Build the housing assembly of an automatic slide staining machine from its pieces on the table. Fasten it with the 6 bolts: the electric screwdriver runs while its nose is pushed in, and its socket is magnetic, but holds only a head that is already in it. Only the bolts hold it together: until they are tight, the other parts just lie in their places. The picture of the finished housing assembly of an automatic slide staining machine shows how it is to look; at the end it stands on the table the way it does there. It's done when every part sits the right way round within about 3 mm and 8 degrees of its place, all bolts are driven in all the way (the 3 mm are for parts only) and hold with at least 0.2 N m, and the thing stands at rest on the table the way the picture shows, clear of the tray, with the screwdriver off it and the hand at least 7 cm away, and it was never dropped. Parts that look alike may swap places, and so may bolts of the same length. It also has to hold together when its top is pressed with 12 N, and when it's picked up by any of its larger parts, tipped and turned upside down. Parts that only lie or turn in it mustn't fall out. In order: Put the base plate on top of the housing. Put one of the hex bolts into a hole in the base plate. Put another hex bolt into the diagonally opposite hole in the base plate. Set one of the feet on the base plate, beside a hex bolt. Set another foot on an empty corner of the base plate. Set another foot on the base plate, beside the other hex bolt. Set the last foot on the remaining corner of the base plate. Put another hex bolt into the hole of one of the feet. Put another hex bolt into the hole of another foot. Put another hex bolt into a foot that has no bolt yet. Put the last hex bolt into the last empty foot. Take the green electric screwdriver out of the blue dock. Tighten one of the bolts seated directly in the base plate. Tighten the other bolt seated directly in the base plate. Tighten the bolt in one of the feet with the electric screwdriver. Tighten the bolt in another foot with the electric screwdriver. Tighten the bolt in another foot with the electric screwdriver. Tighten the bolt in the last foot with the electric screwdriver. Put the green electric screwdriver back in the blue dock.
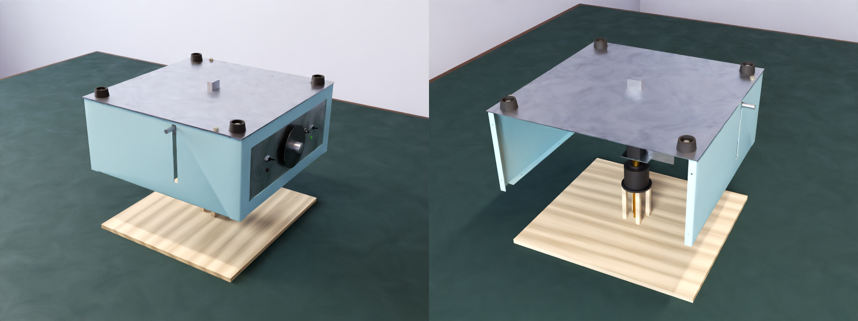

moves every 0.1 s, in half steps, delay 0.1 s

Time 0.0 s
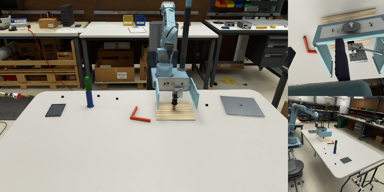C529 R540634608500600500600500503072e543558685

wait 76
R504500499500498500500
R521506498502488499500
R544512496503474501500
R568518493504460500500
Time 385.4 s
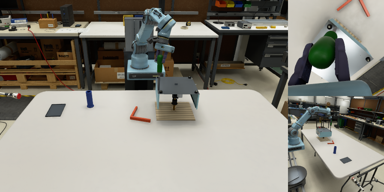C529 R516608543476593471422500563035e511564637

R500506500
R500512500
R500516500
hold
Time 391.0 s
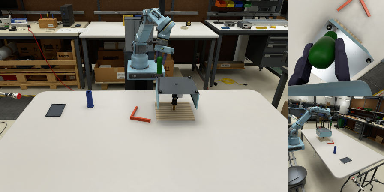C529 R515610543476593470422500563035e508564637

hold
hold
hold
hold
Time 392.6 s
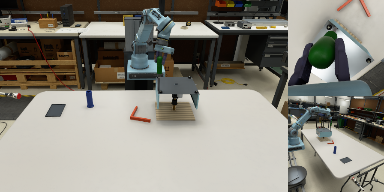C529 R515610543476593470422500563035e508564637

R499484498
R499478498
R501472502
R507476506
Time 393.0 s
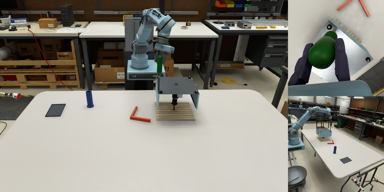C529 R515606543476593471422500563035e508564636

R514478508
R529472521
R547466533
R564466544
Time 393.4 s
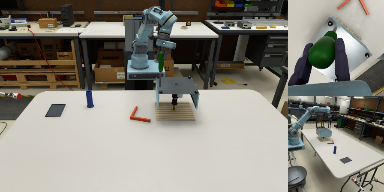C529 R520601546476593471422500563035e511562640

R572472549
R574478553
R575482555
R562488545
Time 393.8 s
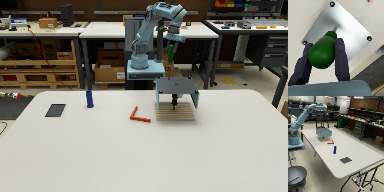C529 R536595557476593471422500563035e517558647

R548494535
R533498526
R524498519
R523498515
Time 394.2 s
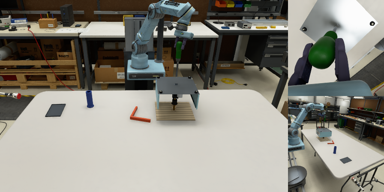C529 R545594564476593471422500563035e520556651

R529498519
R546502532498500501500
R561506543
R572512549
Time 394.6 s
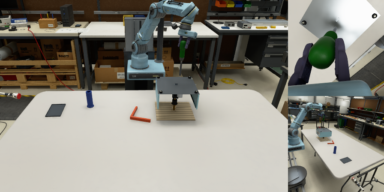C529 R554595570476592470422500563035e524555655

R573518551
R570526548
R566530545
R555526537
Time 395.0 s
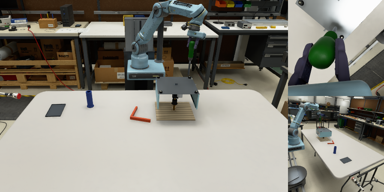C529 R570600580476592470422500563035e531556659

R541518529
R522508517
hold
hold
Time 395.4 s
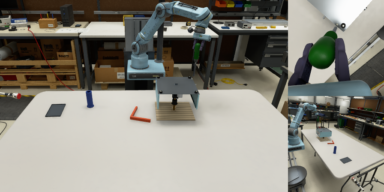C529 R577603586476592470422500563035e533556660

hold
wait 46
R488502492504500494500
R471508479510500488500
R456514470515502484500
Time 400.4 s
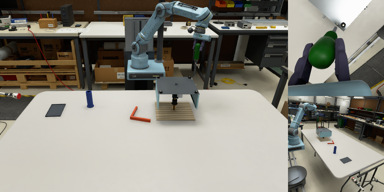C529 R575604584479594473422501563035e531556658

R454516470514500482500
R471514481510500488500
R489506494504500494500
hold
